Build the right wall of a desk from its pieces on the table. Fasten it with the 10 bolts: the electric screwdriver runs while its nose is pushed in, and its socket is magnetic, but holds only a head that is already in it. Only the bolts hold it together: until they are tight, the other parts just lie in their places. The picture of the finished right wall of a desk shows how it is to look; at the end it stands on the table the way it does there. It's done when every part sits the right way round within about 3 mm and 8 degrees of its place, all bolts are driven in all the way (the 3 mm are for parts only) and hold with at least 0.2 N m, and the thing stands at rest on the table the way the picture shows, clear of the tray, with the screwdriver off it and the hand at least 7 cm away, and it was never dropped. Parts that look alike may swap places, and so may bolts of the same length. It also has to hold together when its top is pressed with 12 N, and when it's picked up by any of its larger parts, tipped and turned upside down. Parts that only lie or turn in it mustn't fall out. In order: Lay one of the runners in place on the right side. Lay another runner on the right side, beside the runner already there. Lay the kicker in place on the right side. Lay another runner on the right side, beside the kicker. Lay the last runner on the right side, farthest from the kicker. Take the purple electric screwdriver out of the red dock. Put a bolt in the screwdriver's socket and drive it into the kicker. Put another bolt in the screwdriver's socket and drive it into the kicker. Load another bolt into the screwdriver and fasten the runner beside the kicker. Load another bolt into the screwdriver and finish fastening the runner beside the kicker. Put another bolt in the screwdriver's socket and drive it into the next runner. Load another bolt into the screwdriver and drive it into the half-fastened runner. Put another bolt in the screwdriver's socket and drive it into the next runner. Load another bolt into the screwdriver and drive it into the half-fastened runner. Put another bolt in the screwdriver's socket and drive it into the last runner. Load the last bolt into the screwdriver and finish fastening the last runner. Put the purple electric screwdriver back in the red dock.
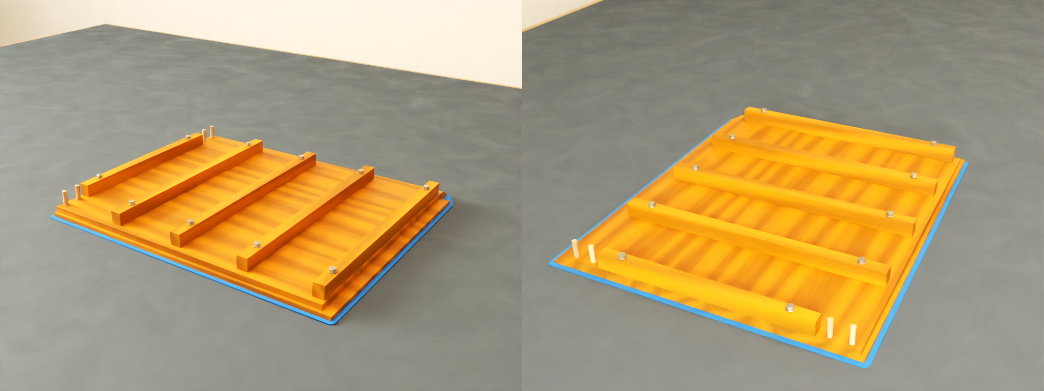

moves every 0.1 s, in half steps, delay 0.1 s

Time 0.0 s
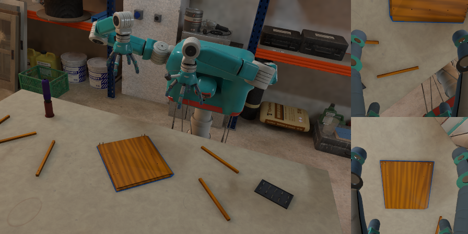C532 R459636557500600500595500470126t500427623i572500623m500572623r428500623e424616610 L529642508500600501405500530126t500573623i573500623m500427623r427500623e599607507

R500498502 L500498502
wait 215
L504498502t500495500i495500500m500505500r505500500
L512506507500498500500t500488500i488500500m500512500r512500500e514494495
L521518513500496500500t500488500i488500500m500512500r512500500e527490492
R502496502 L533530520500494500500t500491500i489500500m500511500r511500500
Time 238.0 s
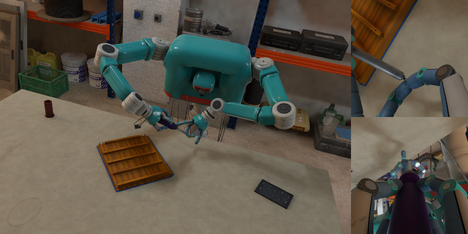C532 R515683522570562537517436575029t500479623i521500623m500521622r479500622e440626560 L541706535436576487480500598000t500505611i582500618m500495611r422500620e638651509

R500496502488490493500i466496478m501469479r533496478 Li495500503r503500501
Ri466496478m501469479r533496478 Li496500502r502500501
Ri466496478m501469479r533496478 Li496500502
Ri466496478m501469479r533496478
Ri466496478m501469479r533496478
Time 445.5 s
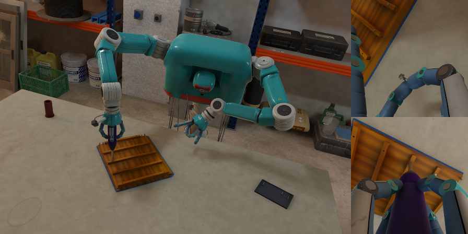C532 R458688495502600499488501599029t500479622i521500622m500522622r479500622e442609562 L541706535436576487480500598000t500506610i583500619m500495610r425500622e639653510

Rt501523487m506468480
Rt501523487m506468480
Rt501523487m506468480
Rt501523487m506468480
Rt501523487m506468480 Lt500496498
Rt501523487m506468480
Rt501523487m506468480
Rt501523487m506468480 Lm500507495
Rt501523487m506468480
R500502504t501523487m506468480
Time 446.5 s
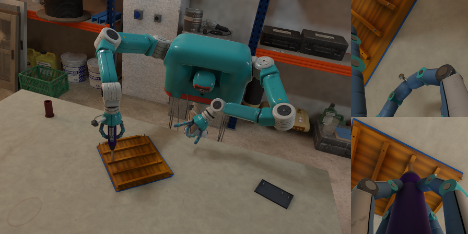C532 R458688495502600499488501599029t500479622i521500622m500522622r479500622e442609562 L541706535436576487480500598000t500505611i583500619m500495611r425500622e639653510

R500496504t501523487m506468480
R500482504t501523487m506468480
R500466504t501524486m506468479
R508454504502500496500t501523486i464500475m506467479
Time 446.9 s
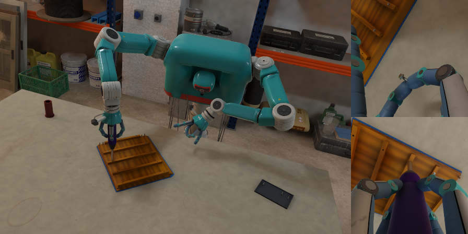C532 R458686495502600500488500599029t500479623i521500623m500522622r479500622e442608563 L541707535436576487480500598000t500505611i583500619m500495611r425500622e639653510

R520454507507500490500t501523486m506467479
R536470508513500479500t501523487i465500476m506467479
R552488509520500469500t501523487m506467479
R561496512524500463500t501523487m506467479
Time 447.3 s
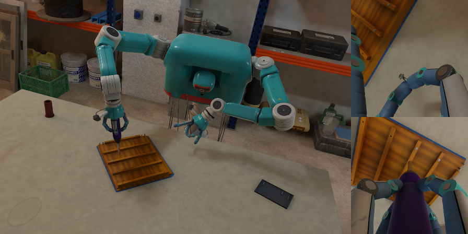C532 R465680497516598509487493599029t500479623i521500622m500522622r479500622e443609561 L541706535436576487480500598000t500505611i583500619m500495611r425500622e639653510

R566496510524500461500t501523487m506467479
R565496512525500459500t501523487m506467479
R567500516525500459500t501523487m506467479 L500498502
R567502516524500461500t501523487m506467479
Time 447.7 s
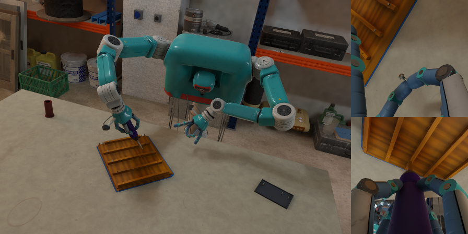C532 R480680500544586527483478596029t500479623i521500622m500522622r479500622e446617556 L541706535436576487480500598000t500505611i583500619m500495611r425500622e639653510

R567500516524500461500t501523487m506467479
R565500516524500461500t501523486m506467479
R563502518524500461500t501523487m506468479
R559504520522500465500t501523487m506468479
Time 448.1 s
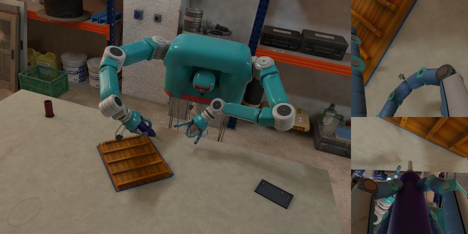C532 R495681504566563541475467591029t500479622i521500622m500522622r479500622e451628551 L541706535436576487480500598000t500505611i583500619m500495611r425500622e639653510

R553504525518500471500t501523487m506467479e508532495
R542506531513500481500t501523487m506467479
R532508538507500490500t501523487m506468479
R520506535t501523487i466500477m506468479
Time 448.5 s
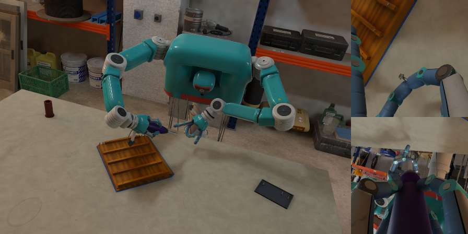C532 R505683510574548547469462587029t500479623i521500622m500522622r479500622e450633552 L541706535436576487480500598000t500505611i583500619m500495611r425500622e639653510

R512502527t501523487m506468479
R507500514t501523487m506468479
Rt501523487m506468479
Rt501523487m506468479
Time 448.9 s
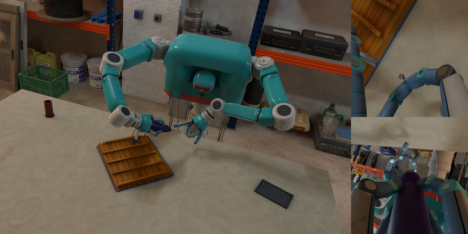C532 R507684513574548547469462587029t500479623i521500622m500522622r479500622e447633554 L541706535436576487480500598000t500505611i583500619m500495611r425500622e639653510

Rt501523487m506467479
Rt501523487m506467479
Rt501523487m506468479
Rt501523487m506468479
Rt501523487m506468479
Rt501523487m506467479
Rt501523487m506467479
Rt501523487m506467479
Rt501523487m506468479
Rt501523487m506468479
Rt501523487m506467479
Rt501523487m506467479
Rt501523487m506467479
Rt501523487m506467479
Rt501523487m506467479
Rt501523487m506467479
Rt501523487m506467479
Rt501523487m506467479
Rt501523487m506467479
Rt501523487m506467479
Rt501523487m506467479
Rt501523487m506467479
Rt501523487m506467479
R500494504t501523487m506467479
R503492508502504504500t501523487m506467479
R509490513503508508500t501523487m506467479
R513486517503514514500t501523487m506467479
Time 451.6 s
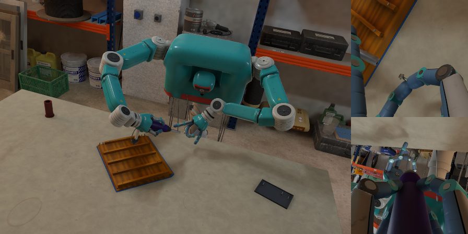C532 R507683514574549546472461587029t500479623i521500622m500522622r479500622e446631555 L541707535436576487480500598000t500505611i583500619m500495611r425500622e639653510

R515484521503518518500t501523487i465500476m506467479
R517482523505518520500t501523487m506467479
R519482523505516520500t501523487m506467479
R517486519505514516500t501523487i466500477m506467479
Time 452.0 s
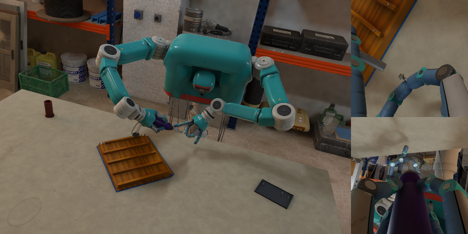C532 R510681518572558539489455589029t500479623i521500622m500522622r479500622e442623559 L541706535436576487480500598000t500505611i583500619m500495611r425500622e639653510

R513492515503510512500t501523487m506468479
R507494508t501523487i465500476m506468479
R506496504t501523487m506468479
Rt501523487m506467479 L502494502
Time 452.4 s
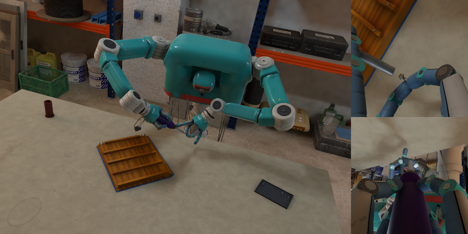C532 R513681521570563535497453588029t500479623i521500622m500522622r479500622e441620560 L541707535436576487480500598000t500505611i583500619m500495611r425500622e639653510

Rt501523487m506467479
Rt501523487m506468479
Rt501523487m506468479 L500498502
Rt501523487m506468479
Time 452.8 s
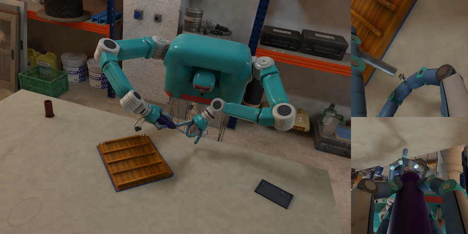C532 R513681521570562535497453588029t500479623i521500622m500522622r479500622e441620560 L541706535436576487480500598000t500505611i583500619m500495611r425500622e639653510

Rt501523487m506467479 L500496502
Rt501523487m506467479
Rt501523487m506468479
Rt501523487m506468479
Rt501523487m506467479
Rt501523487m506467479
Rt501523487m506467479
Rt501523487m506468479
Rt501523487m506468479
Rt501523487m506467479
R500494504t501523487m506467479
R502496504t501523487m506467479
R504496504t501523487m506468479
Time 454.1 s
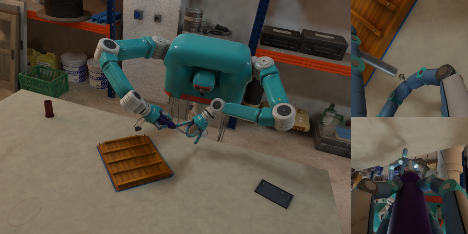C532 R513681521570562535497453588029t500479623i521500622m500522622r479500622e441620560 L541706535436576487480500598000t500505611i583500619m500495611r425500622e639653510

R504496504t501523487m506468479
R504496504t501523487m506467479
R504498504t501523487m506467479
R504498502t501523487m506467479
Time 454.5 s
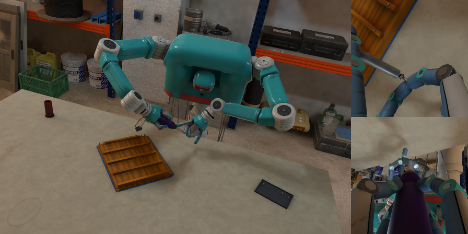C532 R514681521570562536497453588029t500479623i521500622m500522622r479500622e441620560 L541706535436576487480500598000t500505611i583500619m500495611r425500622e639653510

R504496502t501523487m506467479
R502494502498498498500t501523486m506468478
R502496502488490493500t501523487m506468479
R502496502486490493500t501523487m506468479
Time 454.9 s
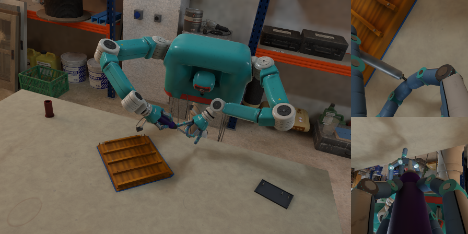C532 R514682521570562536493456590029t500479622i521500622m500522622r479500622e441621560 L541706535436576487480500598000t500505611i583500619m500495611r425500622e639653510

R502496502504504502500t501523487i466500477m506468479
R502496504519516511500t501523487m506468479
R504496504521518511500t501523486m506468479 Lm500507494
R502496504514512507500t501523487i465500476m506468479
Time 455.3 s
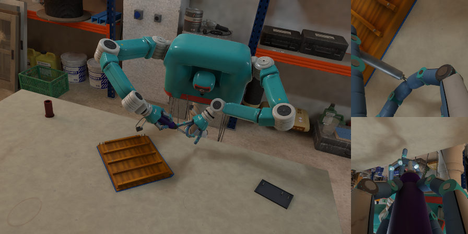C532 R515682522569563536502449586029t500479622i521500622m500522622r479500622e442620559 L541706535436576487480500598000t500505611i583500619m500495611r425500622e639653510

R502494502496498498500t501523487m506468479
R502494502486488493500t501523487m506468479
R502496502488490493500t501523487i466500477m506468479
Rt501523487m506468479
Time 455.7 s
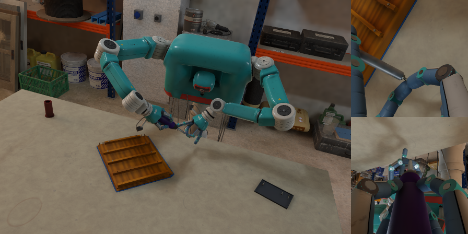C532 R515682522570562535497453588029t500479623i521500622m500522622r479500622e441621559 L541706535436576487480500598000t500505611i583500619m500495611r425500622e639653510

Rt501523487m506468479
Rt501523487i465500476m506468479
Rt501523487m506468479
Rt501523487m506468479
Rt501523487i466500477m506468479
Rt501523487m506468479
Rt501523486m506468479
Rt501523487i465500476m506468479
Rt501523487m506468479
Rt501523487m506468479
Rt501523487i466500477m506468479
Rt501523487m506468479
Rt501523486m506468479
Rt501523487i465500476m506468479
Rt501523487m506468479
Rt501523487m506468479
Rt501523487i466500477m506468479
Rt501523487m506468479
Rt501523486m506468479
Rt501523487i465500476m506468479
Rt501523487m506468479
Rt501523487m506468479
Rt501523487i466500477m506468479
Rt501523487m506468479
Rt501523486m506468479
Rt501523486i465500476m506468479
Rt501523487m506468479
Rt501523487m506468479
Rt501523487i466500477m506468479
Rt501523487m506468479
Rt501523486i465500476m506468479
R500494502498498498500t501523486m506468479
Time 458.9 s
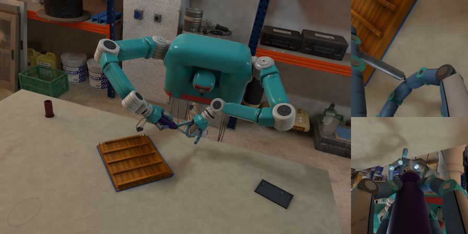C532 R515682522570562535497453588029t500479622i521500622m500522622r479500622e441621560 L541706535436576487480500598000t500505611i583500619m500495611r425500622e639653510

R500494502488490493500t501523486m506468479
R500496502481482491500t501523487i466500477m506468479
R500496502479482491500t501523487m506468479e500502500
R502494502486488493500t501523487i465500476m506468479 Lt500496497e498494498
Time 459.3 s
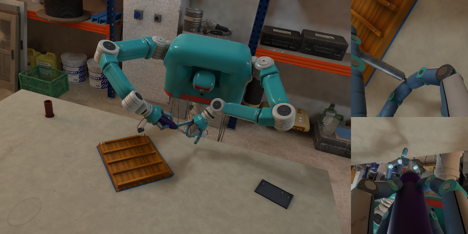C532 R515682522570562535485464592029t500479622i521500622m500522622r479500622e441622560 L541706535436576487480500598000t500506611i583500619m500495611r425500622e639654510

R502494502506504502500t501523487m506468479
R500494502521520509500t501523486m506468478
R500496504529526514500t501523487m506468479
R500494504529528516500t501523487m506468479
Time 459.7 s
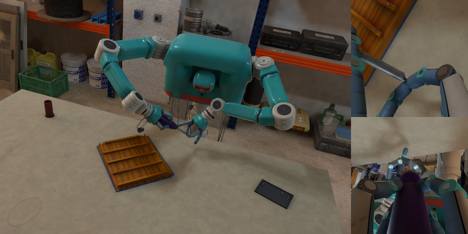C532 R515682522570562536497453588029t500479622i521500622m500522622r479500622e442620559 L541706535436576487480500598000t500505611i583500619m500495611r425500622e639653510

R502494502527526516500t501523487m506468479
R502496502519516511500t501523487m506468479
R502496500500500500500t501523487m506468479
R500496500485486491500t501523486m506468479
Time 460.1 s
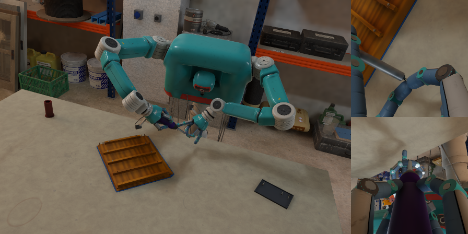C532 R515682522569563535510444582029t500479623i521500622m500522622r479500622e442618559 L541706535436576487480500598000t500505611i583500619m500495611r425500622e639653510

R500496502481482489500t501523487m506468479
R500496502483484491500t501523487m506468479
Rt501523487m506468479
Rt501523487m506468479
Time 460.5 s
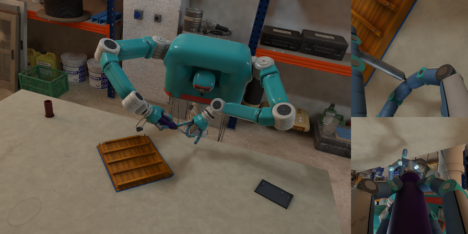C532 R515682522569563535497453588029t500479623i521500622m500522622r479500622e442620559 L541706535436576487480500598000t500505611i583500619m500495611r425500622e639653510

Rt501523487m506468479
Rt501523487m506468479
Rt501523487m506468479
Rt501523487m506468479
Rt501523487m506468479
Rt501523487m506468479
Rt501523487m506468479
Rt501523487m506468479
Rt501523487m506468479
Rt501523486m506468479
Rt501523486m506468479
Rt501523487m506468479
Rt501523487m506468479
Rt501523487m506468479
Rt501523486m506468479
Rt501523486m506468479
Rt501523487m506468479
Rt501523487m506468479
Rt501523487m506468479
Rt501523486m506468479
Rt501523486m506468479
Rt501523486m506468479
Rt501523487m506468479
Rt501523487m506468479
Rt501523486m506468479
Rt501523486m506468479
Rt501523486m506468479
Rt501523487m506468479
Rt501523487m506468479
Rt501523486m506468479 Lm500507495
Rt501523486m506468479
Rt501523486m506468479
Rt501523487m506468479
Rt501523487m506468479
Rt501523486m506468479
Rt501523486m506468479
Rt501523486m506468479
Rt501523487m506468479
Rt501523487m506468479 L500498502t500497497i501500499m500505496
Rt501523486m506468479 Lt500499499i501500500m500502499
Rt501523486m506468479 Lt500501500m500499500
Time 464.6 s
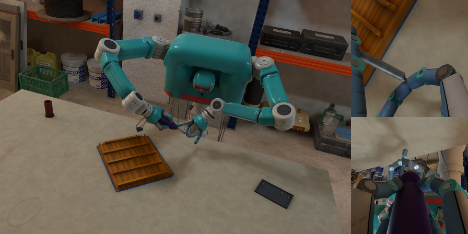C532 R515682522570563535498453588029t500479622i521500622m500522622r479500622e442620559 L541707535436576487480500598000t500506611i582500619m500495611r425500622e639653510

Rt501523487m506468479 Lt500503500i501500499m500497500
Rt501523487m506468479 Lt500504500m500496500
Rt501523487m506468479 Lt500505500m500495500r499500499
Rt501523487m506468479 Lt500504500i507500496m500495500r489500494
